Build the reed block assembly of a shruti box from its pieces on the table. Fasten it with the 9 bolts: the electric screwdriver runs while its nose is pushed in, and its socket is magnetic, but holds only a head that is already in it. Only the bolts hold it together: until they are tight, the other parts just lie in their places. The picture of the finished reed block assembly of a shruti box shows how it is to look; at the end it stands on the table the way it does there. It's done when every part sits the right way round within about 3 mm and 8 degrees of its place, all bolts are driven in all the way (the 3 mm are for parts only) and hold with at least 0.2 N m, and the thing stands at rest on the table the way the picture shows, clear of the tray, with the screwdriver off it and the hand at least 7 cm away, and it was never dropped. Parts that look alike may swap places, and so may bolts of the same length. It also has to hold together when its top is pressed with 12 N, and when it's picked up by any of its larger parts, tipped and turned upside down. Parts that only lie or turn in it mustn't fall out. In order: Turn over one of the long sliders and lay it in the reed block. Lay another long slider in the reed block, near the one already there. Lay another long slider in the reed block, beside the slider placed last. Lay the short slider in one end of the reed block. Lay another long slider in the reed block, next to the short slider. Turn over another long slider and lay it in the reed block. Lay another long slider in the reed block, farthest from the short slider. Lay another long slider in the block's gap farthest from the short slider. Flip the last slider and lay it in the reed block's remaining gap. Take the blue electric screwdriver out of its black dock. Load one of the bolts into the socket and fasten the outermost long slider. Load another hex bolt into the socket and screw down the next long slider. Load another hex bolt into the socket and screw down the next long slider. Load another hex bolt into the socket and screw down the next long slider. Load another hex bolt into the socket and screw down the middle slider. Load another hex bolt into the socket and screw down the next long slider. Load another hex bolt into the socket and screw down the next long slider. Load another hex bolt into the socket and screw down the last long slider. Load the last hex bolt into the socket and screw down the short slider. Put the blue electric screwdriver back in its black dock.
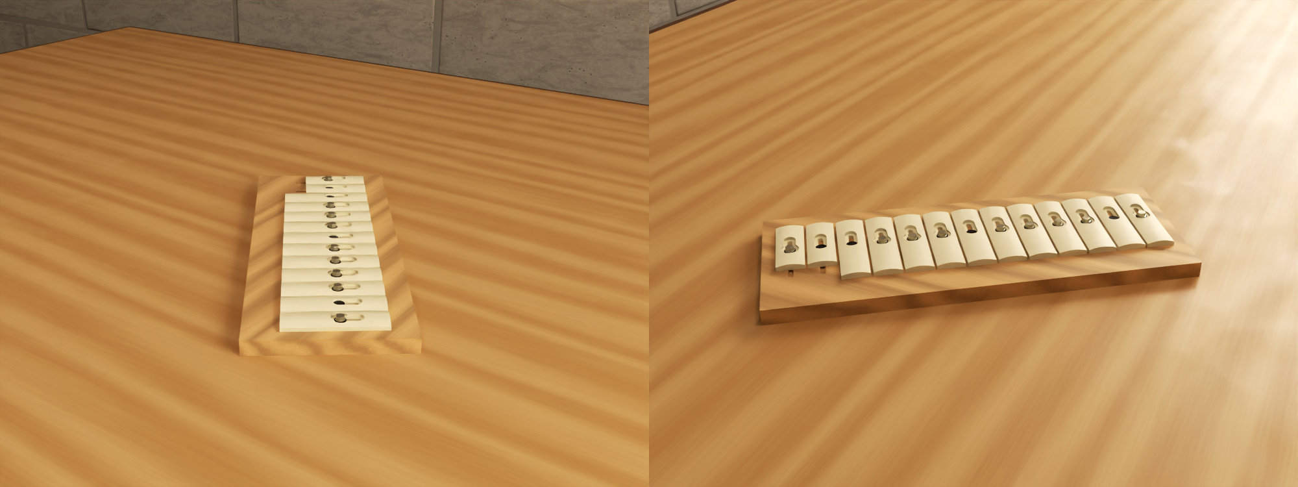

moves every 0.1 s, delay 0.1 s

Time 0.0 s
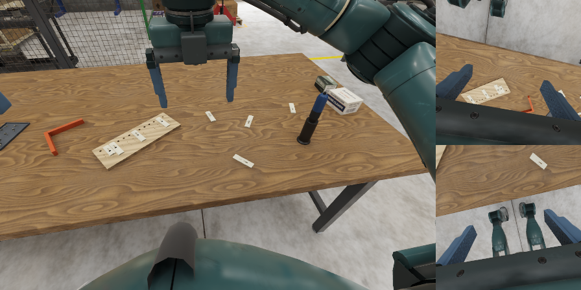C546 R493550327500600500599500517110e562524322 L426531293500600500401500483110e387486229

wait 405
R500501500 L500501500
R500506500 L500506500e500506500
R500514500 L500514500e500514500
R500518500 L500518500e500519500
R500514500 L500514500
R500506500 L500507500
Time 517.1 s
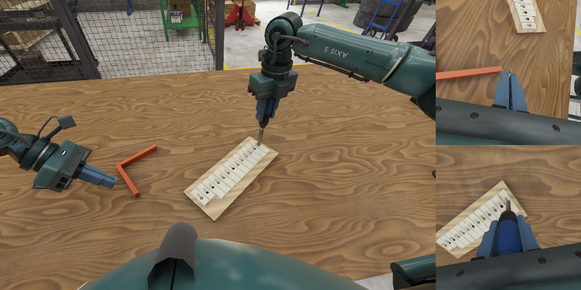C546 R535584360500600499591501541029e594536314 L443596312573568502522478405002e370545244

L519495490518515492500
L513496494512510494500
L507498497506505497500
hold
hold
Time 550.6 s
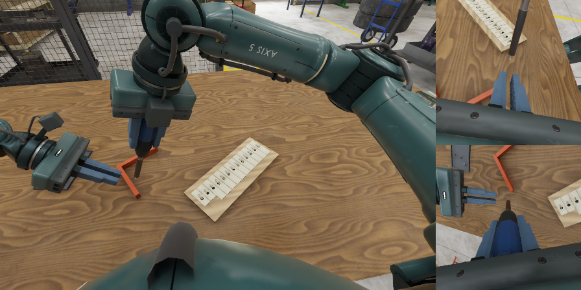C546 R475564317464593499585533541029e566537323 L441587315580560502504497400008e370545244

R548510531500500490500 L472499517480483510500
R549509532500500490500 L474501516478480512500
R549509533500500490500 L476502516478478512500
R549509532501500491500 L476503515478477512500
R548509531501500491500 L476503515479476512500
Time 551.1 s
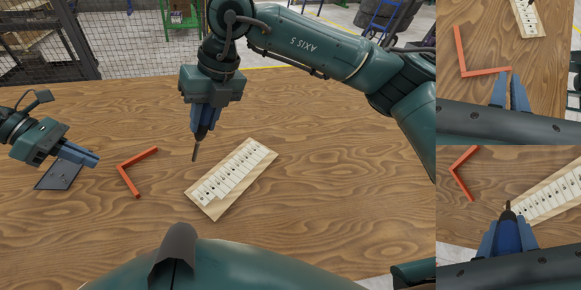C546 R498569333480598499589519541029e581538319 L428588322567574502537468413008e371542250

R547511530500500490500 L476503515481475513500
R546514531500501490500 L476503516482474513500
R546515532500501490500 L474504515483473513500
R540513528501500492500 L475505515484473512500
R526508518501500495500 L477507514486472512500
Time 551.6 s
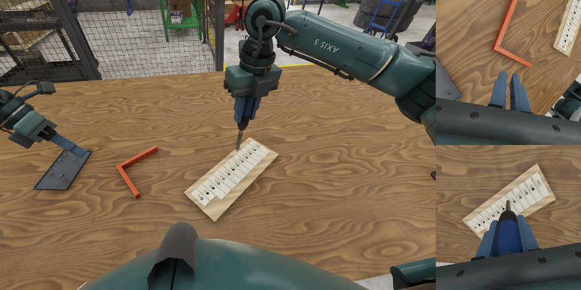C546 R523576349497600499591503541029e590539316 L415589330548587501578457455008e374538257

R512503509500500497500 L478510514487471512500e506491513
L478513514488471513500
L478515513490470513500
L479517512491470513500
L481517511493470512500
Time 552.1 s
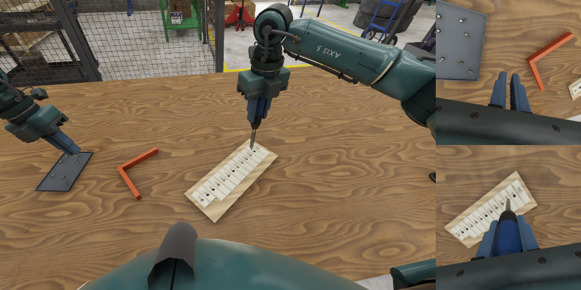C546 R528580353500600499591500541029e591540316 L403597337527596500595473512008e377537264

L482520510494469512500
L482520510495469512500
L482519510497469513500
L484516508498473511500
L490511505499482507500
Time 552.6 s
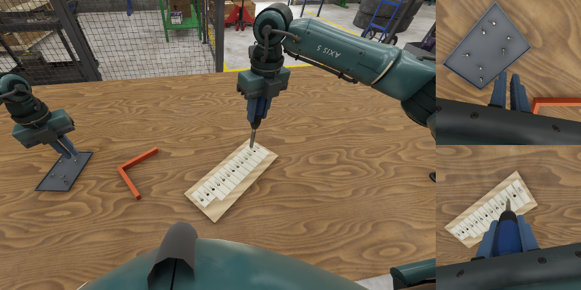C546 R528580353500600499591500541029e591540316 L393608343504600500575497567008e381538270

L495506503500491504500
L498502501
L499500500
L499500500500500500500
hold
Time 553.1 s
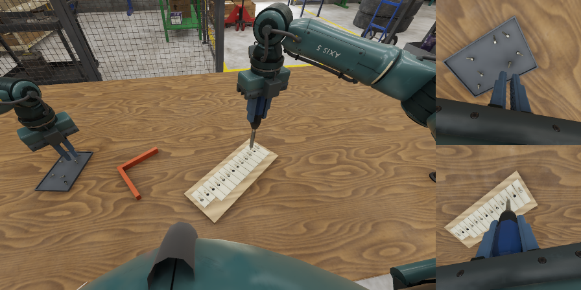C546 R528579353500600499591500541029e591540316 L392610344500600500569500572008e382539271

hold
hold
hold
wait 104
R501503499 L500504500
R501507497 L500509500
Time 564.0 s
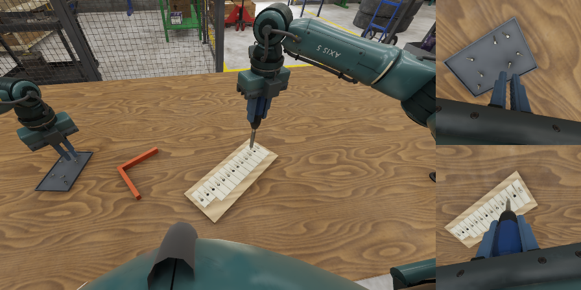C546 R528580353500600499591500541029e591540316 L392610344500600500569500572008e382539271

R501509497 L500513500
R501509498 L500515500
R500507499 L500514500
R500505500 L500511500
R500504501 L500507500
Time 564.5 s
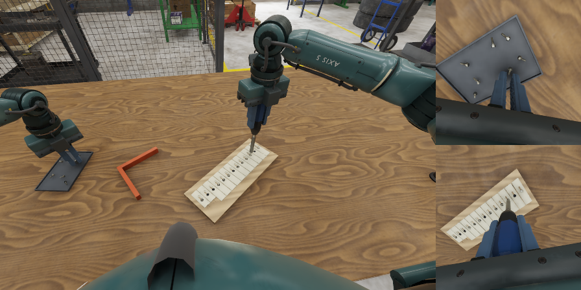C546 R528585352500600499591500541029e592542315 L391618344500600500569500573008e383542272

R499503502 L500505500
R499501499 L500502500
R499500496 L500500500500500500492
R501500498
R503500502
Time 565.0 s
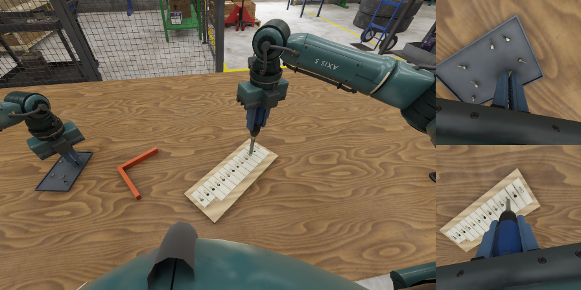C546 R528586352500600500591500541029e592542315 L391618344500600500569500573002e383542272

R501500502500500500500
R497499500
R497499499
R501499498
R502499500 L500497500
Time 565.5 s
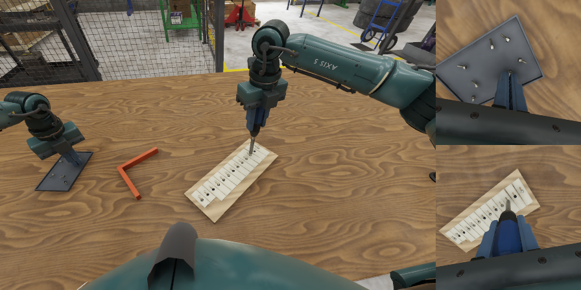C546 R528586352501600500591500541029e592542315 L391618344500600500569500573002e383542272

R500499503 L500494500
R498499502 L500489500
R498499498 L500486500
L500487500
R501500499 L500492499
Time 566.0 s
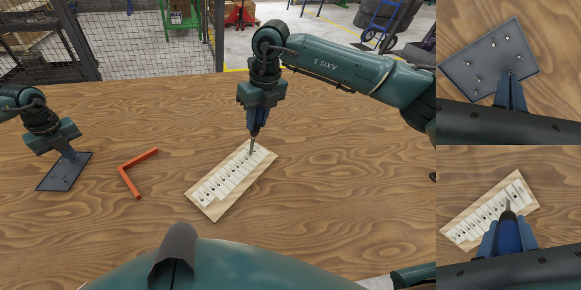C546 R528586352501600500591499541029e592542315 L391612344500600500569500572002e382540272

R501501501
R500501501
L499500500
hold
L500500500
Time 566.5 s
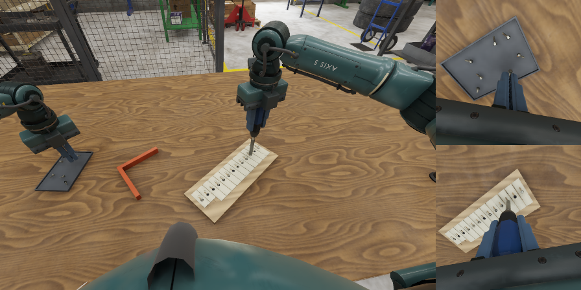C546 R528586352501600500591500541029e592543315 L391612344500600500569500573002e382540271

hold
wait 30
L502496498500501499500
R501500501 L505489496500504498500
L510485493501510496500
R501500501 L518487489501519493500
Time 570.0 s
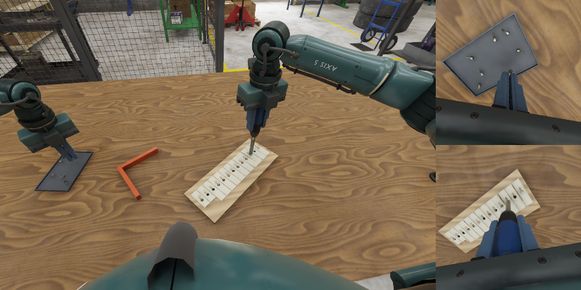C546 R528587352500600499591500541029e592543315 L394609342503600500574497567002e381539269

R500500500 L522491487502526490500
L524494486503528489500
R499500500 L524496486504528489500
R499500499 L524495486505528489500
R498500499 L524496486506527489500
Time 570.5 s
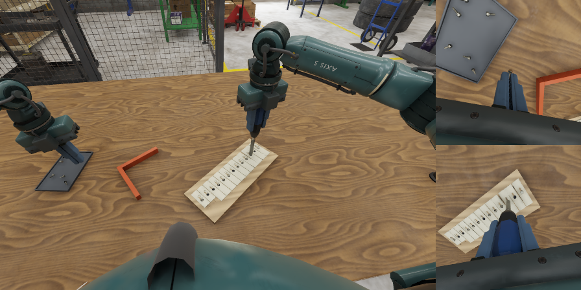C546 R528587352501600500591500541029e592543315 L407605334524597501595476518002e377540263

R498500498 L524497485508527489500
L524497485509527489500
R500500500 L524497485510527489500e494502488
R501500501e501500500 L524497485511526489500
R501500501 L524497486512525489500
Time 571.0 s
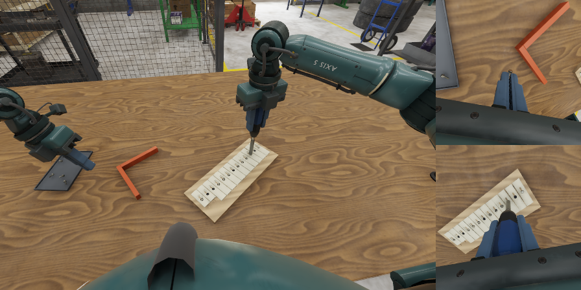C546 R528585352501600500591499541029e592541315 L420601327543590502585460467002e373540256

R501499501 L523497486513525489500
R502499502 L524498486514525489500
R501500502 L524498486515524489500
L524497486516523489500
R499501499 L524497485517523490500
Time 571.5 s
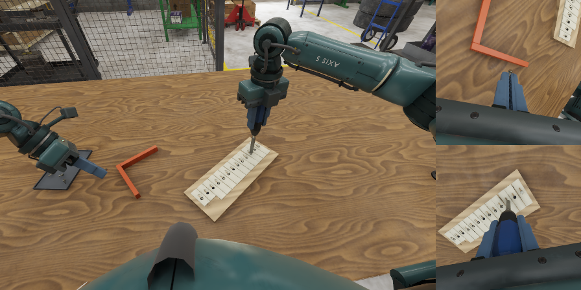C546 R528585352500600499591500541029e592541315 L432600320559581502557461427002e372544250

L524496486518522490500
R499501500 L523495486518521489500e498503491
L523494486519521489500
L523494486521520490500
R500501500 L522494486521519490500
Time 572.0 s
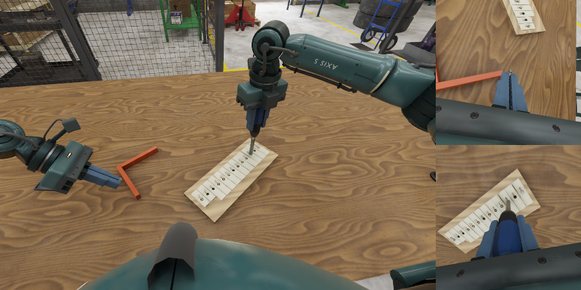C546 R528586352501600499591500541029e592542315 L444598313574568503517485403002e371547245

L519494487518516491500
L513496492513510494500
L507497496507505496500
hold
hold
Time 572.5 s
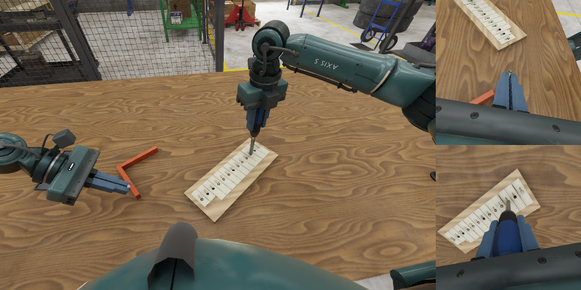C546 R528586352501600500591500541029e592541315 L450596309581559503500505400002e370549243

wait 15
R500502500
R500503500
R500504501
R500504501
R500504500
R500504500
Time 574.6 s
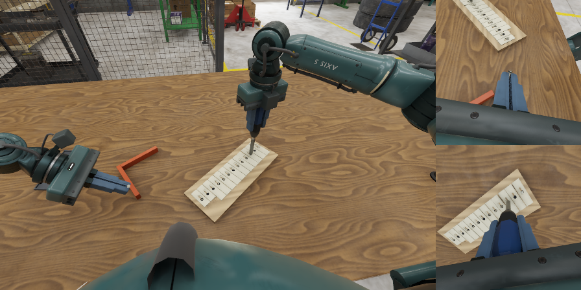C546 R528587352501600499591500541029e592542315 L450596309581559503500505400002e370549243

hold
hold
R500504500
hold
hold
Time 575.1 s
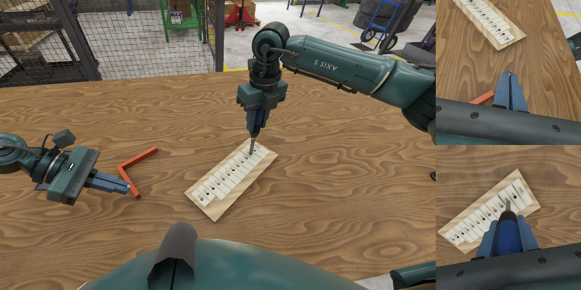C546 R528587352501600500591500541029e593542315 L450596309581559503500505400002e370549243

R500504500
hold
hold
R500504500
hold
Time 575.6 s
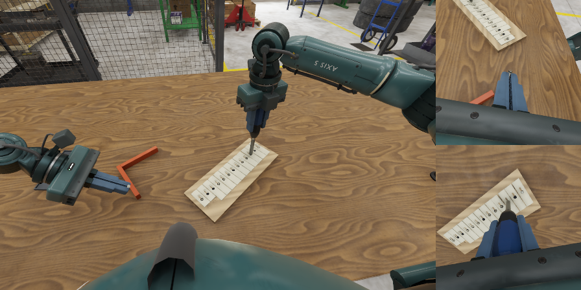C546 R528587352501600500591500541029e593542315 L450596309581559503500504400002e370549243

hold
R500504501
hold
hold
R500504500
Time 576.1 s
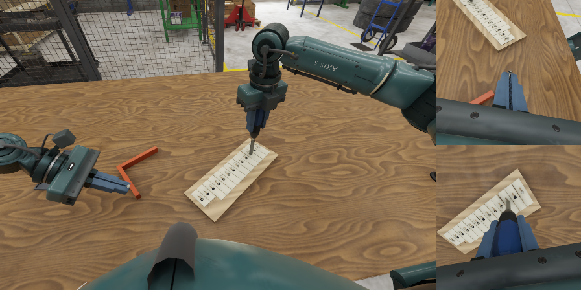C546 R528587352501600499591500541029e592542315 L450596309581559503500505400002e370549243

hold
hold
hold
hold
hold
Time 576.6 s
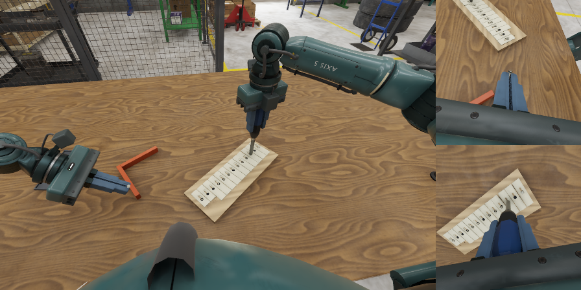C546 R528587352501600500591500541029e593542315 L450596309581559503500505400002e370549243

hold
hold
hold
hold
hold
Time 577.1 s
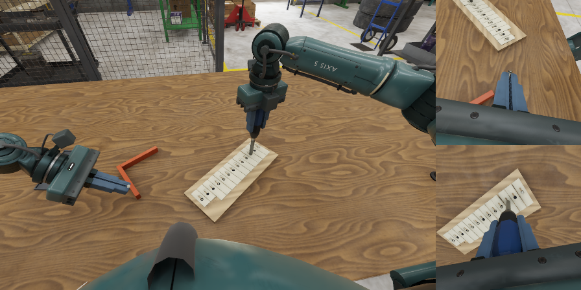C546 R528587352501600500591500541029e593542315 L450596309581559503500505400002e370549243

hold
hold
hold
hold
hold
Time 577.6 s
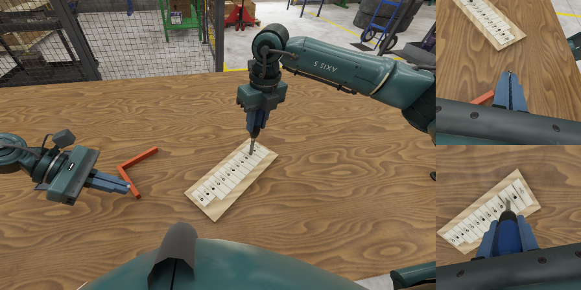C546 R528587352501600500591500541029e593542315 L450596309581559503500504400002e370549243

hold
hold
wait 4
R500504500
hold
hold
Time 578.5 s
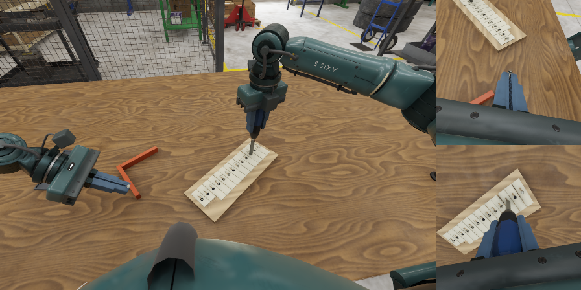C546 R528587352501600500591500541029e593542315 L450596309581559503500505400002e370549243

hold
hold
hold
hold
hold
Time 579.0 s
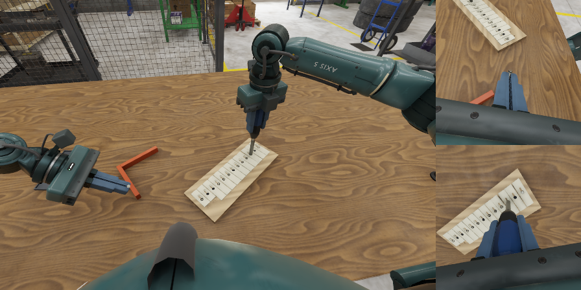C546 R528588352500600500591500542029e593542315 L450596309581559503500505400002e370549243

R499504500
hold
hold
R500504500
hold
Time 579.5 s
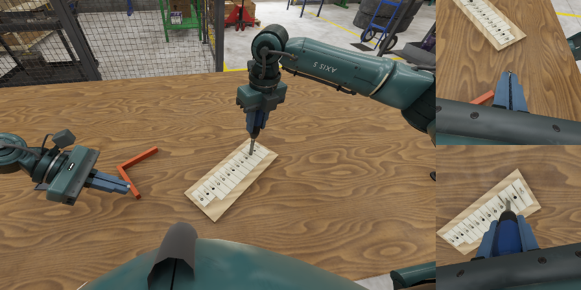C546 R528588352501600500591499541029e592542315 L450596309581559503500505400002e370549243

hold
hold
hold
hold
hold
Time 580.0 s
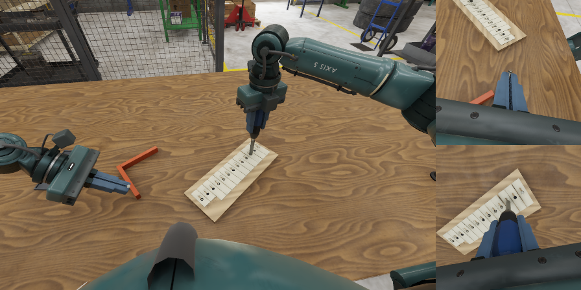C546 R528588352501600500591499541029e593542315 L450596309581559503500505400002e370549243

hold
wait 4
R500503500
R500500500
R502498501500500502500
R506498503498500506500
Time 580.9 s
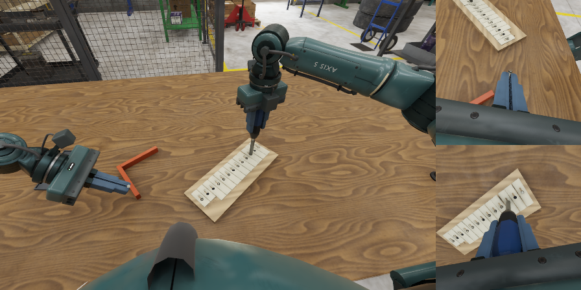C546 R528587352500600500591500541029e593542315 L450596309581559503500504400002e370549243

R510499505496500510500
R513501507494500513500
R515502507494500515500
R516503507494500517500
R516504507494500516500
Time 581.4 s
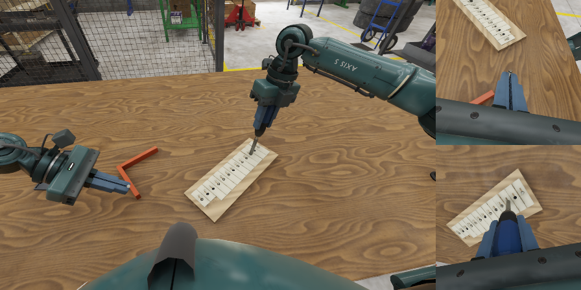C546 R534588354478597490588524540029e602546309 L450596309581559503500504400002e370549243

R513503506495500513500
R511501504496500510500
R509497503498501506500
R507495503499501504500
R504495502499500502500
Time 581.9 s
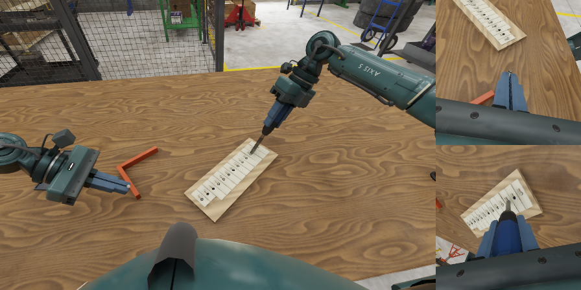C546 R540588357459589483581545537029e606549305 L450596309580559503500504400002e370549243

R502497501
R500498500
hold
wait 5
R500499500500500501500
hold
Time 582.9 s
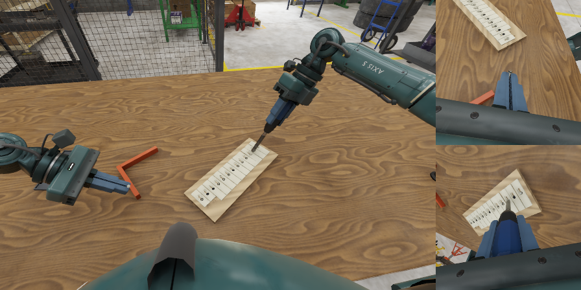C546 R541587357457589482581546537029e606548305 L450596309581559503500504400002e370549243

hold
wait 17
R499498499
R493489496
R487477493501500500500
R481466489502500500500 L500500500
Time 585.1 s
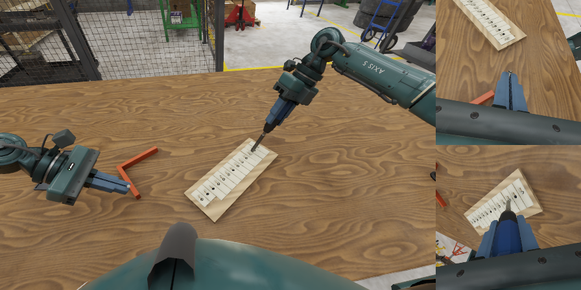C546 R539584356457588482581547537029e606547306 L450596309580559503500504400002e370549243

R476460486503500500500
R471461482503501500500
R466466478502501500500
R461474475502500500500
R457482474502500500500
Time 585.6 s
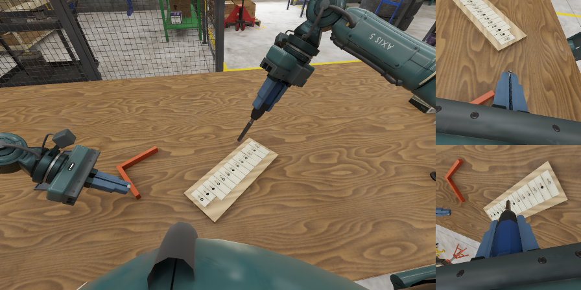C546 R524566347457590487581544538029e602541310 L450596309581559503500504400002e370549243

R455489472503501500500
R455493472503501500500
R455497472502500500500e477494513
R455498472502500500500
R455500472503500501500
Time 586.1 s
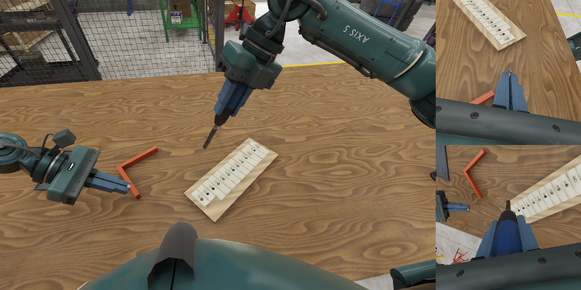C546 R498561331458591492582541539029e589538317 L450596309580559503500504400002e370549243

R455500473503501501500
R455501473502501500500
R454501472502500500500
R454502472503500500500
R457502474503501500500
